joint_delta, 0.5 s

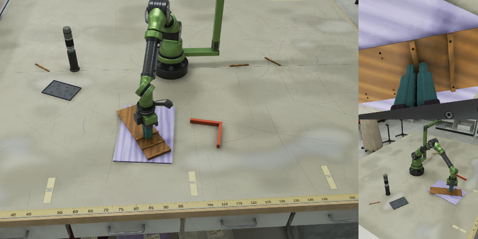R joints 15 42 2 88 -17 59 36, 469 -118 32, 0 1 -100, 91 42 0, 7. Camera 1506 -97 1079, -73 7 -68, 8 100 2

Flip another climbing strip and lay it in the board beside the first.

R499508499501503487506514
